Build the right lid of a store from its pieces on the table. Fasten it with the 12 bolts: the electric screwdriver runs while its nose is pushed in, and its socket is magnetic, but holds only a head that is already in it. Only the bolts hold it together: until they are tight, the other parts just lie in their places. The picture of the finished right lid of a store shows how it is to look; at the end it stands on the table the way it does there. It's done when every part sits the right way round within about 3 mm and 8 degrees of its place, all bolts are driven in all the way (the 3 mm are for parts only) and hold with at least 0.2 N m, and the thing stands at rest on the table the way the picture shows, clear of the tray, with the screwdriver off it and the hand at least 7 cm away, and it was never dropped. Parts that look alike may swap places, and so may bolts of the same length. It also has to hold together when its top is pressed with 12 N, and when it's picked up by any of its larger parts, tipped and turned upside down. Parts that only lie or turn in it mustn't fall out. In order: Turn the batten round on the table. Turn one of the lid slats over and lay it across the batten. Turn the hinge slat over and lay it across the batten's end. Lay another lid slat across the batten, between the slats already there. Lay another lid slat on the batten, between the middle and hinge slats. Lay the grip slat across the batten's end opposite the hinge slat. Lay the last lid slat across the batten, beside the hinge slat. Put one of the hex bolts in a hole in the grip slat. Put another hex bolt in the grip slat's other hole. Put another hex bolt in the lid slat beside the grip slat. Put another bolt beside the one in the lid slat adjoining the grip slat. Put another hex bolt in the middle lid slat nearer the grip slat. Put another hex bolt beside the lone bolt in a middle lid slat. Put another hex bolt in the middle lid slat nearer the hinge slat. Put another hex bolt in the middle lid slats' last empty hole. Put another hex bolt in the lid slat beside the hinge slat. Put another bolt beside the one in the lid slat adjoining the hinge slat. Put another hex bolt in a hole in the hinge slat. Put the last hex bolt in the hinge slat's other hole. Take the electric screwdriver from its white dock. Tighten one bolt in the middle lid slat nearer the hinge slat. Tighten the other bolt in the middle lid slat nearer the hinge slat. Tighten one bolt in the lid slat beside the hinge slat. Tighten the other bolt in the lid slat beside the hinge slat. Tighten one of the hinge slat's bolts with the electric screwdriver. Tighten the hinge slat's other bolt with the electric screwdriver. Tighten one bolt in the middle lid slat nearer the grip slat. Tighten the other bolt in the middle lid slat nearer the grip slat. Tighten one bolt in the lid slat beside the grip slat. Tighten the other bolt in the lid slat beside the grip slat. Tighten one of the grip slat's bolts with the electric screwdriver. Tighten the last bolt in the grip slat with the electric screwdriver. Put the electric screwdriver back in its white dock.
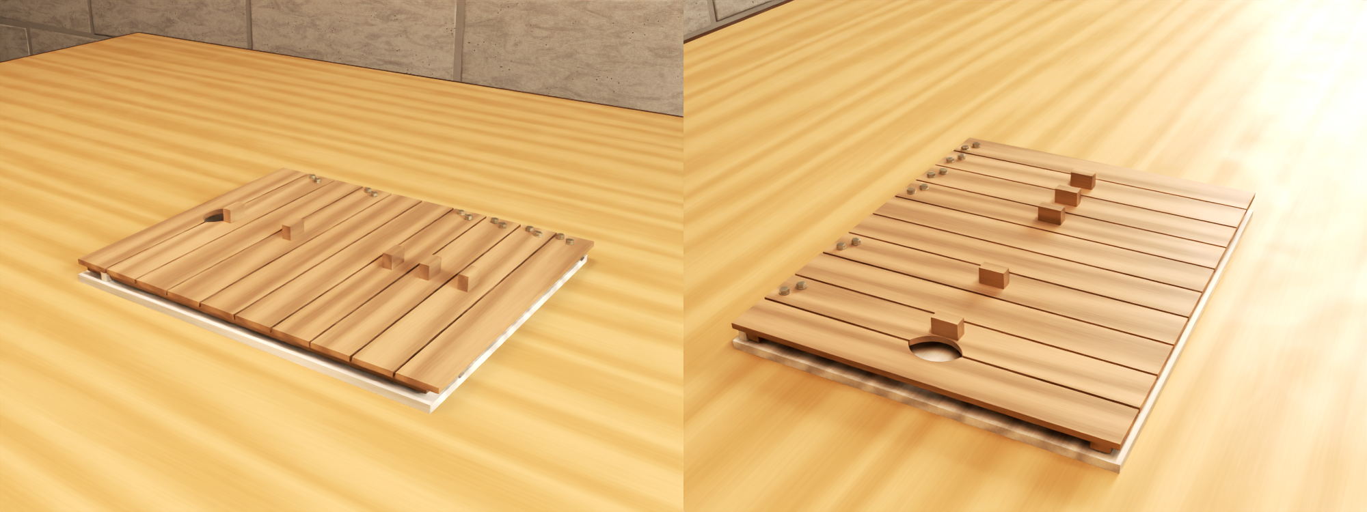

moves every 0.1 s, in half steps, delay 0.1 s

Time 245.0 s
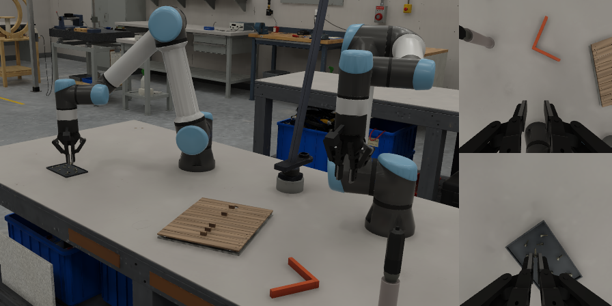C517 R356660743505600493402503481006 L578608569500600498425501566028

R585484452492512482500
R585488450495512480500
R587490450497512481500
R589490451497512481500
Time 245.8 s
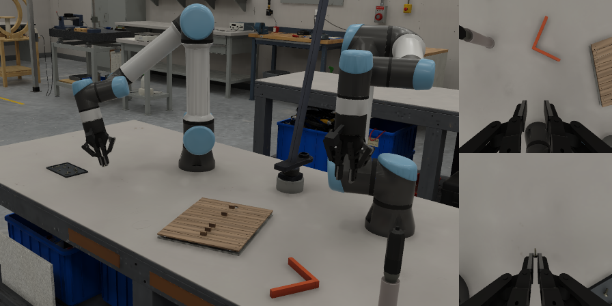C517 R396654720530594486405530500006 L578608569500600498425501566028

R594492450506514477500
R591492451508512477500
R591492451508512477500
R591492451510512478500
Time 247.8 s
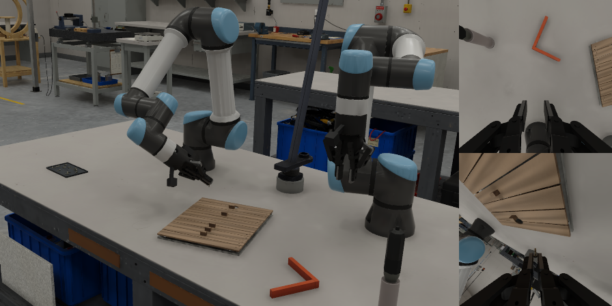C517 R491650669577561519445548568006 L578608569500600498425501566028

R587504450533506494500
R589506451534506496500
R589506451534506496500
R589506451536506497500
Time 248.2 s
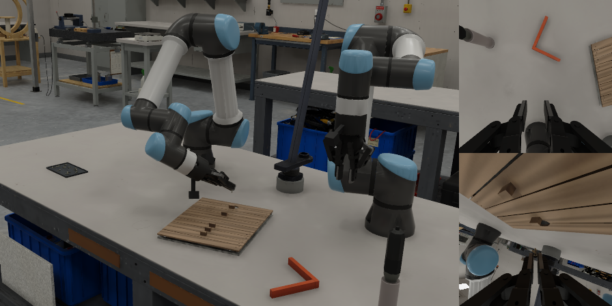C517 R510651659580552530449531580006 L578608569500600498425501566028

R587506450535506499500
R584510454535504501500
R575514457533504500500
R558522466527504501500
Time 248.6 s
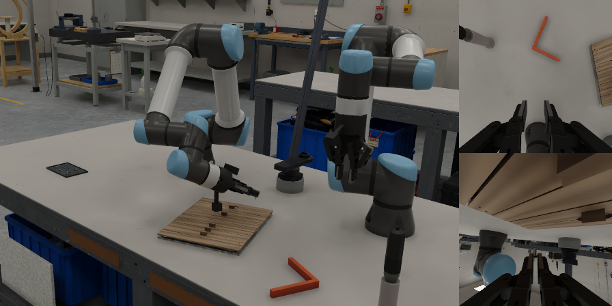C517 R530653648580542542452506587006 L578608569500600498425501566028

R541528478516502500500
R522532487508502500500
R507530496
R501520498
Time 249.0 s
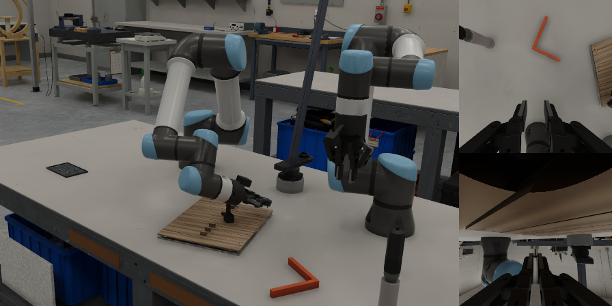C517 R536658644581539545452498588006 L578608569500600498425501566028

R498510499
R498504499
hold
hold
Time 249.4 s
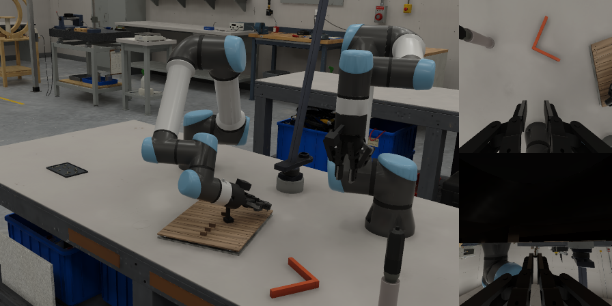C517 R536660644581539544453498588006 L578608569500600498425501566028

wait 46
R500502500
R500506500
R498508499
hold
R499504498
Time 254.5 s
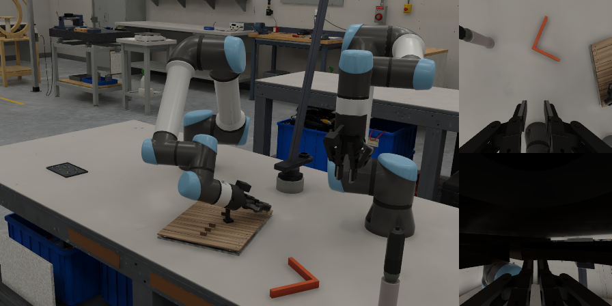C517 R536662644581539544453498588006 L578608569500600498425501566028

hold
R498502499
hold
R500502500
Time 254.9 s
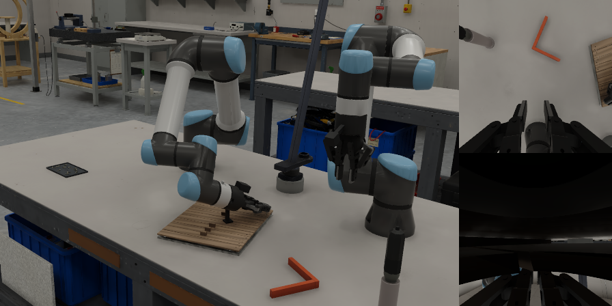C517 R535662644581539544453498588006 L578608569500600498425501566028

hold
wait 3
R500502500
hold
hold
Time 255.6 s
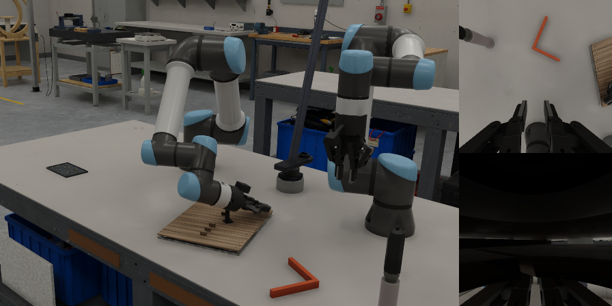C517 R535663644581539544453498588006 L578608569500600498425501566028

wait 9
R498502499
hold
hold
hold
R500502500
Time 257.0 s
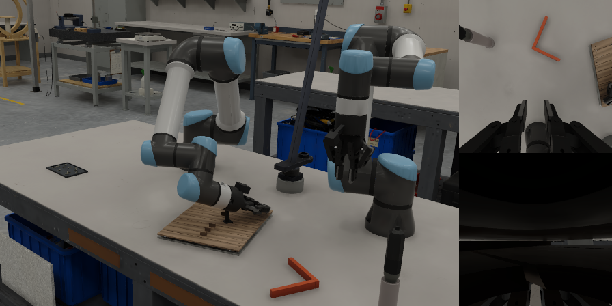C517 R535663644581539544453498588006 L578608569500600498425501566028

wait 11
R502502501
R504502501
hold
hold
hold
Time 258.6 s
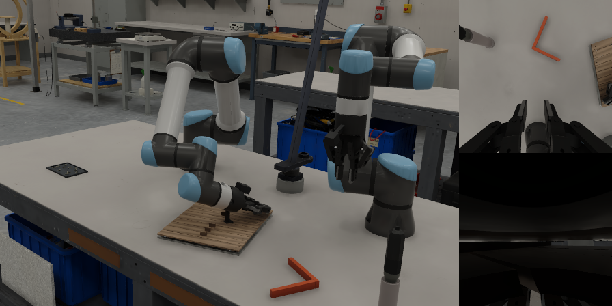C517 R536663644581539544453498588006 L578608569500600498425501566028

hold
R500502500
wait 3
R501500502
R501502502
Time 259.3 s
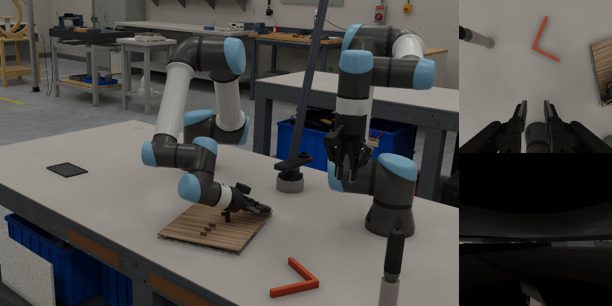C517 R536663644581539544453498588006 L578608569500600498425501566028

hold
R501500498
R499500498
R498502499
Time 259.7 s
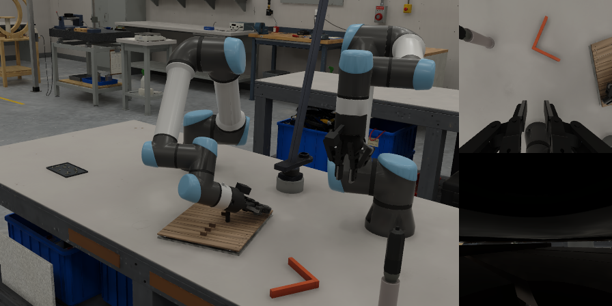C517 R536664644581539544453498588006 L578608569500600498425501566028

hold
hold
hold
R500502500
hold
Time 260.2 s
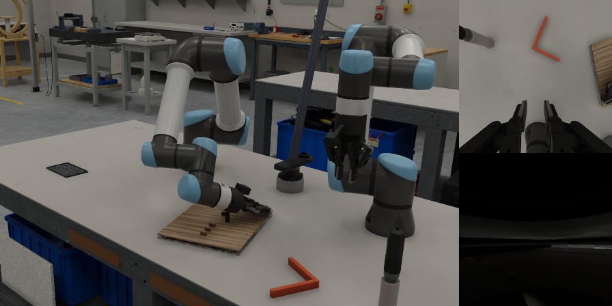C517 R536664644581539544453498588006 L578608569500600498425501566028

hold
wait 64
R500500500500500500514
R500500500500500500508
hold
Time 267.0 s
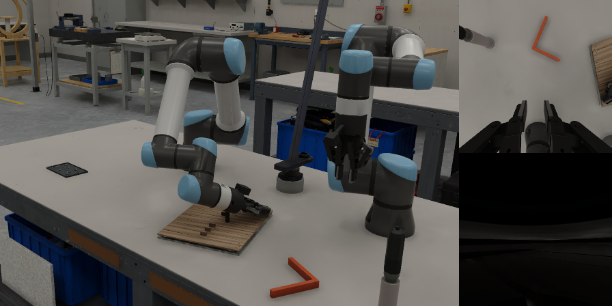C517 R536664644581539544453498588006 L578608569500600498425501566028

hold
R500496500
R500490500
R498476499
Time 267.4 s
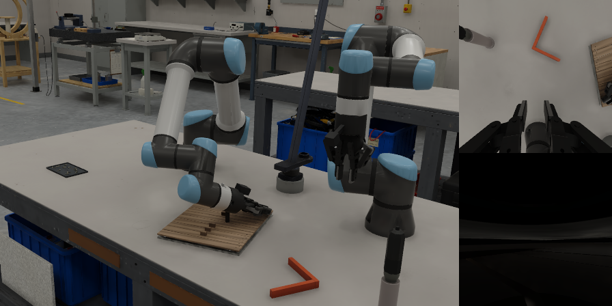C517 R536664644581539544453498588014 L578608569500600498425501566028

R496460501
R483452508494500500496
R463456517489500501500
R441466528483502502500
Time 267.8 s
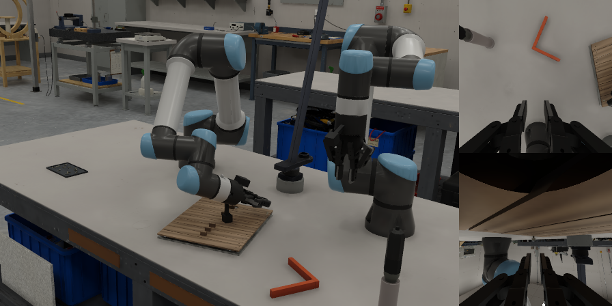C517 R533655645581541543453501588009 L578608569500600498425501566028

R424482538479502503500
R412490543474502504500
R410492545474502504500
R410494545474500506500
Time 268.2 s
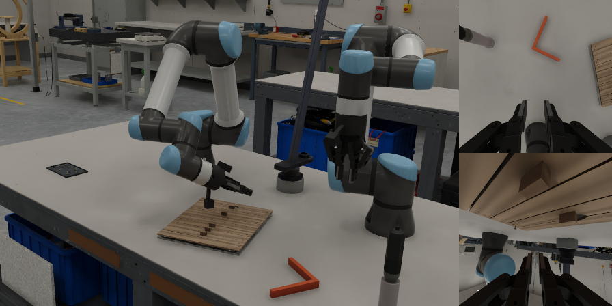C517 R518651653581548535455513588010 L578608569500600498425501566028

R409496547473500508500
R409496547475500508500
R409496547477500509500
R407498546477500510500
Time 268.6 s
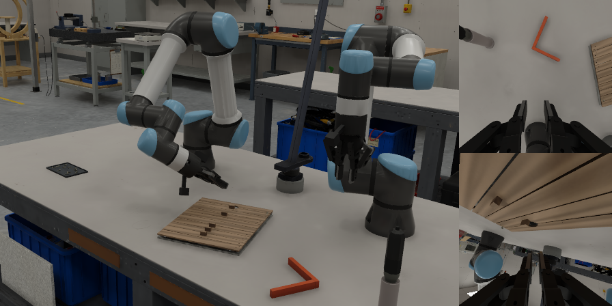C517 R496650664579557522455530584010 L578608569500600498425501566028

R407498546478498513500
R407498546478498513500
R406498546480500513500
R404500545479500515500
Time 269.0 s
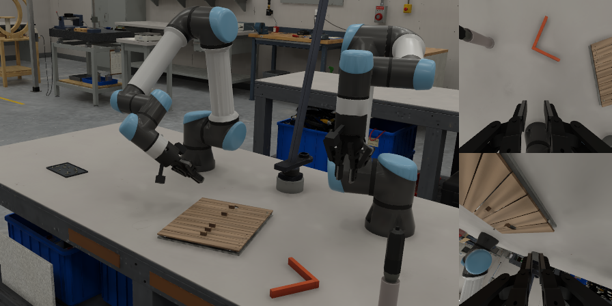C517 R479650673575565512453539579010 L578608569500600498425501566028

R406500546481498516500
R407500546485498517500
R406500546485498517500
R404502545485498519500
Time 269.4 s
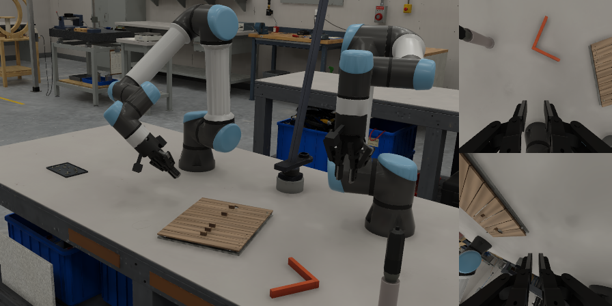C517 R458649683567574502449545573010 L578608569500600498425501566028

R403504547485498519500
R406504546489498520500
R406504544491498520500
R406504546491498520500
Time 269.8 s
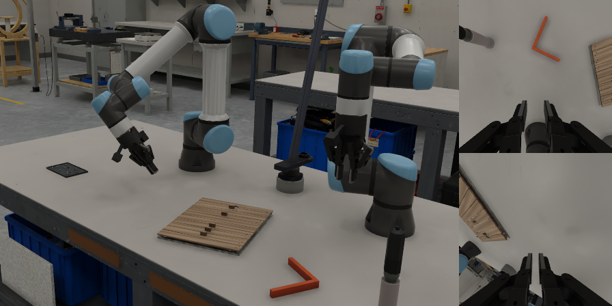C517 R438650693558582494443546568010 L578608569500600498425501566028

R405506548493498521500
R406506546493498521500
R404508545493498521500
R403508547494498521500
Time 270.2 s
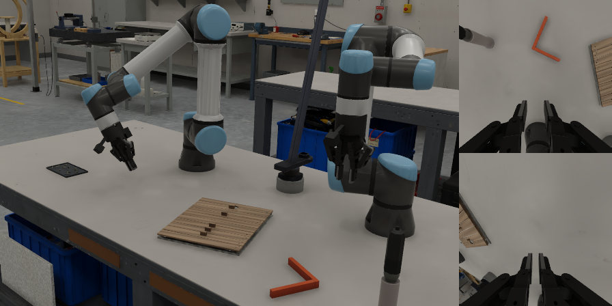C517 R418651704546588488436542564010 L578608569500600498425501566028

R404506545499498520500
R404506545499498520500
R404508545501498521500
R403508547501498521500
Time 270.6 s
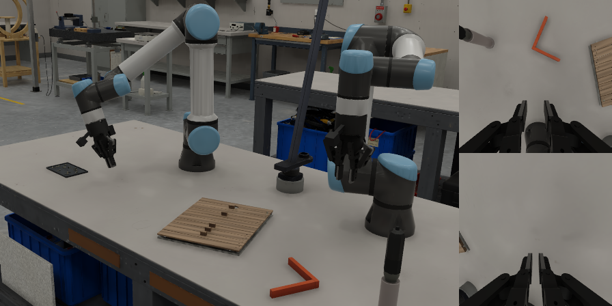C517 R395653715532594486429533562010 L578608569500600498425501566028

R405510548501500521500
R403512547503500521500
R404512545505498522500
R406512546505500520500
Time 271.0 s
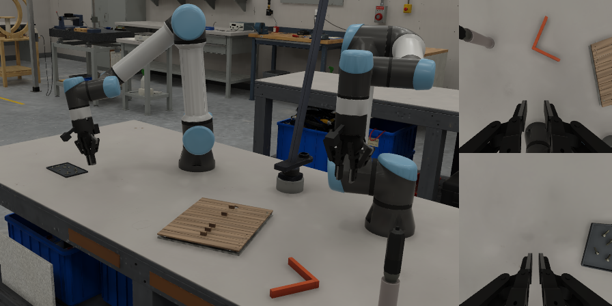C517 R377654724520597487425524562010 L578608569500600498425501566028

R406512544508500518500
R403514547510500519500
R403512547510500519500
R414516544508500517500
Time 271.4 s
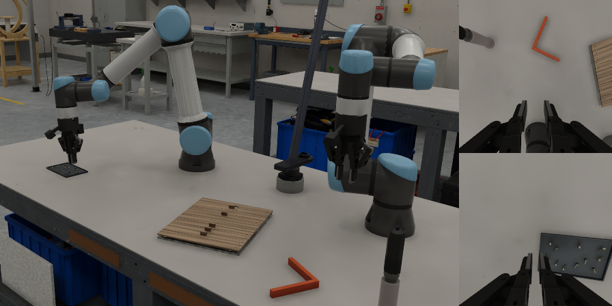C517 R357657735507599492423511563010 L578608569500600498425501566028

R429520535507500514500
R450520524506500510500
R472516511502500507500
R487510503
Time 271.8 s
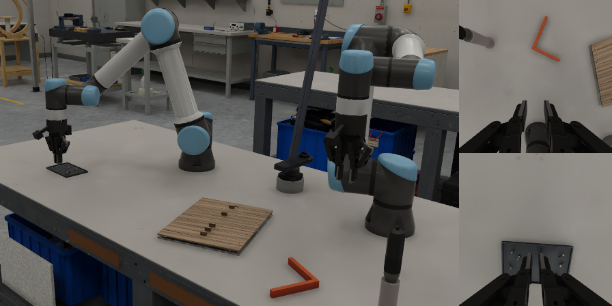C517 R341661743498600497422500563010 L578608569500600498425501566028

hold
hold
hold
hold
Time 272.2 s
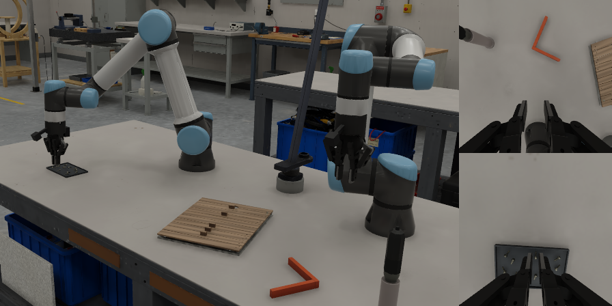C517 R340662743496600497422499563010 L578608569500600498425501566028

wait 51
R502502501
R505508505
R509514513502502501500
R514522516
R514526518500504500500
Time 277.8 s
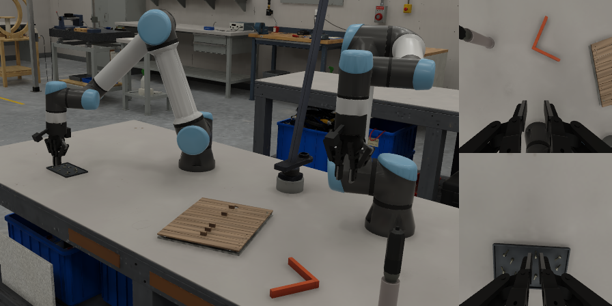C517 R342664745496600497423499564010 L578608569500600498425501566028

R509524513
R505516505
R502510501
R500508500
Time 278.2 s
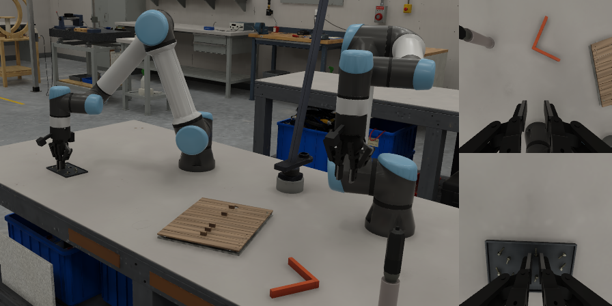C517 R343668747496600497424499565010 L578608569500600498425501566028

hold
R500502500
hold
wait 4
R500502500500500500490
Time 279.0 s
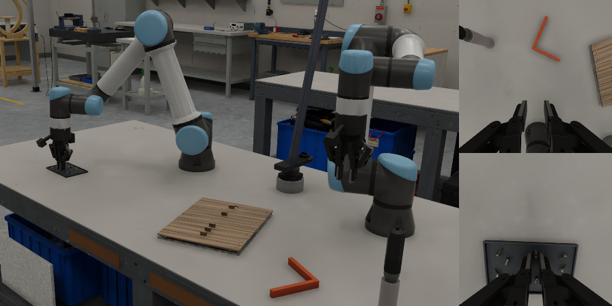C517 R343669747496600497424499565010 L578608569500600498425501566028

hold
hold
hold
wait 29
R500494500
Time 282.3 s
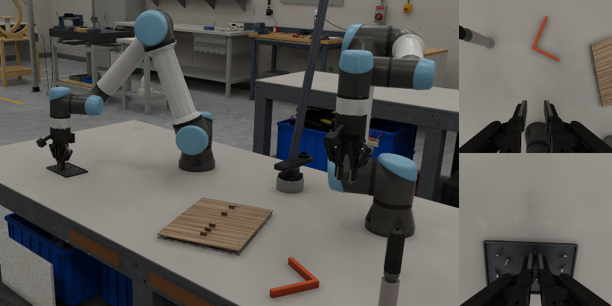C517 R343669747496600497424499565006 L578608569500600498425501566028

R501482498
R510466492
R524456486497500495500
R546460475496500491500
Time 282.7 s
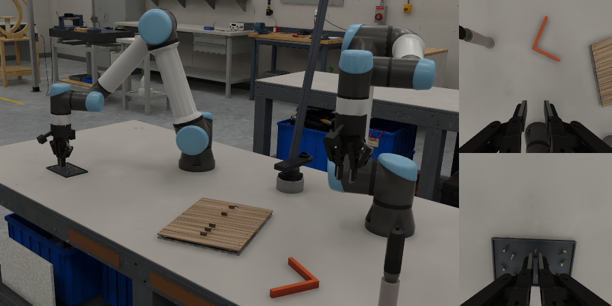C517 R346662745497600496424500565006 L578608569500600498425501566028

R567472464493500488500
R582480455491498485500
R587486452490498483500
R589488451490500481500
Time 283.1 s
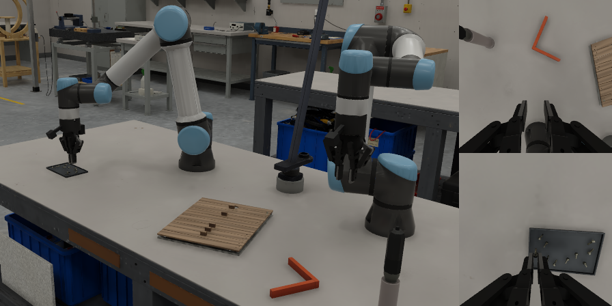C517 R360658738505600492424509564006 L578608569500600498425501566028

R592490449492500482500
R592490449494500482500
R591490451495500480500
R591490451495500478500
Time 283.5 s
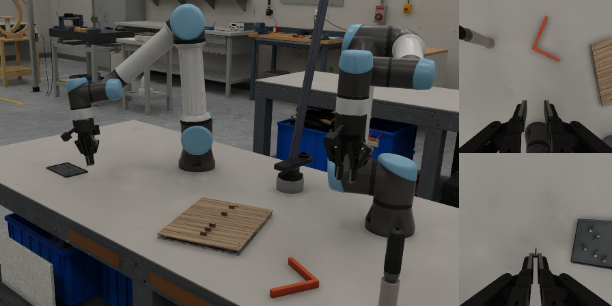C517 R379656727517598487426521563006 L578608569500600498425501566028

R591492451497500479500
R589492451499500479500
R589492451499500479500
R589492451499500479500
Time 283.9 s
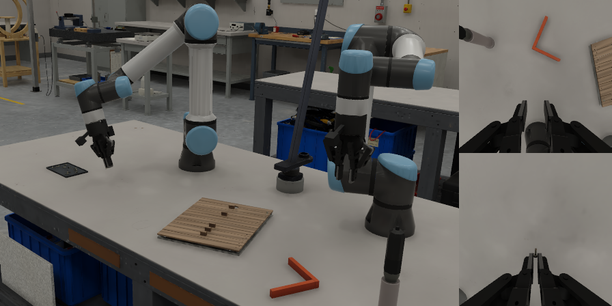C517 R399654716531594486430532563006 L578608569500600498425501566028

R592492449501500480500
R592494449506500479500
R592494449506500479500
R591494451506500479500
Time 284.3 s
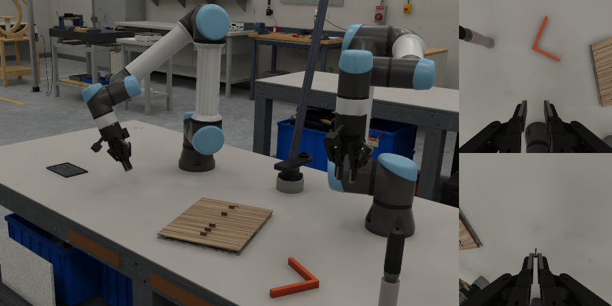C517 R418653705544589488435540564006 L578608569500600498425501566028

R593496452507502479500
R591496451507502479500
R591496451509500482500
R589496453511500482500
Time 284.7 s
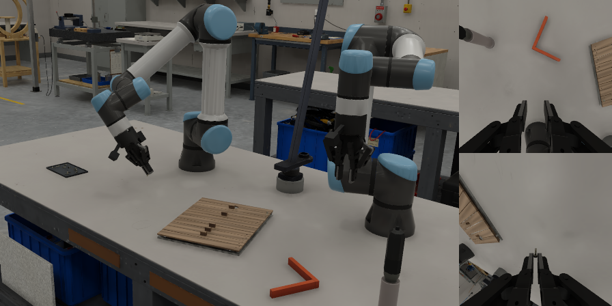C517 R438652695556583493441545567006 L578608569500600498425501566028

R591496451513502481500
R591496451513502481500
R589498453513500483500
R587498452515500483500
